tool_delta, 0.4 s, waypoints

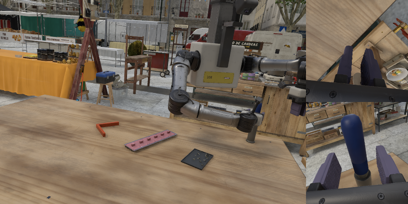R 567 333 1067, 62 -1 79, 79 0 -62, 60. L 635 245 863, 0 100 0, 98 0 21, 18. Base. Camera 501, 2 28 96, 100 -9 0

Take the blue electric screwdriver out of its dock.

R496499540500500500500 L500500500
